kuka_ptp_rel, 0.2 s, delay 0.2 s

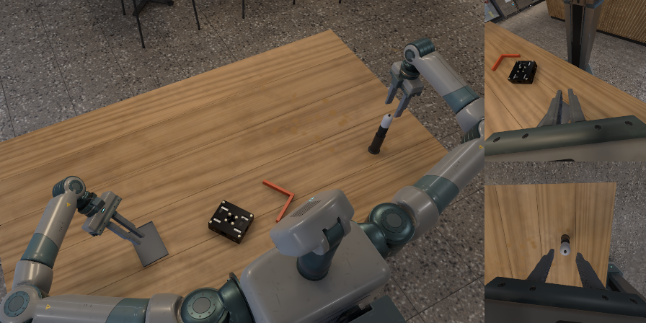R joints 92 81 -83 84 90 -99 -78, 504 -673 261, 0 1 -100, -99 16 0, 56. L joints 71 62 -77 96 -57 97 -99, 465 320 183, -49 -47 -73, -71 71 2, 15. Torso joints 706. Base. Camera -162 278 1403, 50 -26 -83, -45 -90 1

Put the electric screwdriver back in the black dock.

END
